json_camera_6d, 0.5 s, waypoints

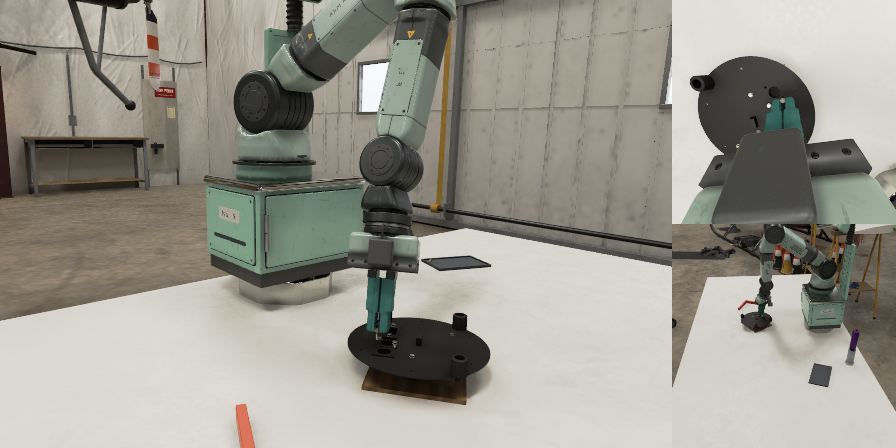R 59 138 679, -9 99 -9, -97 -7 24, 6. Camera 1091, 2 -98 -19
{"arm": {"position": [0.059, 0.138, 0.679], "rotation": [-0.234, -0.112, -0.966, -0.968, -0.068, 0.243], "gripper": 0.006}}

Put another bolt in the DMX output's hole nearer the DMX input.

{"arm": {"position": [0.059, 0.143, 0.679], "rotation": [-0.234, -0.111, -0.966, -0.968, -0.069, 0.242], "gripper": 0.000}}
